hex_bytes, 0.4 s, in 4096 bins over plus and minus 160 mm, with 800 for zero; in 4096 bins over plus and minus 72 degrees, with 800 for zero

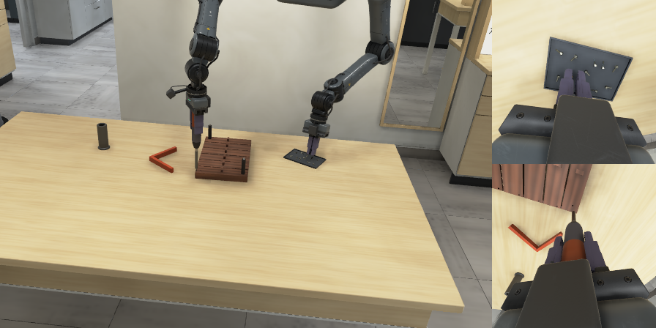R -134 693 1510, 0 100 1, 41 0 -91, 34. L 314 852 1688, -10 98 -18, -86 0 51, 8. Base. Camera 893, 3 48 88, 100 -6 0

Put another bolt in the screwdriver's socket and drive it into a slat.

7FA802817800800800FFF800800800800800800CF0800800800
